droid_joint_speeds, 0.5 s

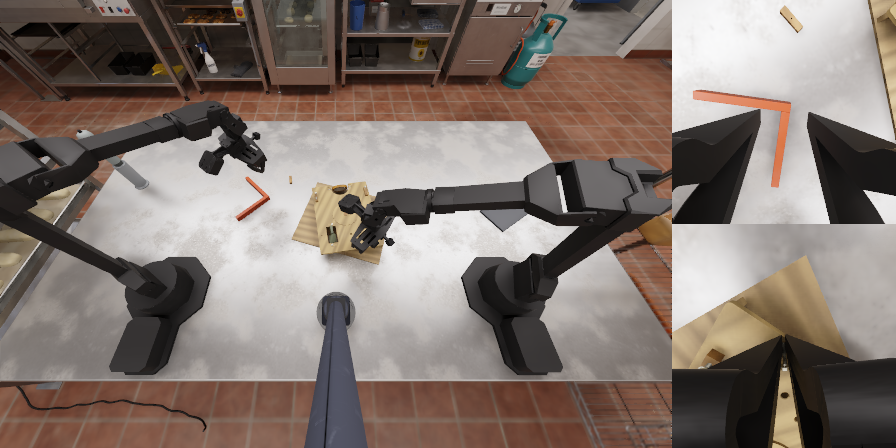R joints 71 14 106 0 59 -157, 189 -101 807, 0 0 -100, -74 67 0, 2. L joints 34 4 100 1 65 -6, 397 240 904, 13 -11 -99, -64 -77 0, 30. Head 0 60. Camera -93 0 1412, 50 0 -87, 0 -100 0

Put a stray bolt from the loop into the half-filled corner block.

[-0.01, -0.08, -0.17, -0.10, 0.13, 0.15, 1.00, -0.01, 0.16, -0.13, 0.36, 0.09, -0.31, 0.54, 0.00, 0.00]
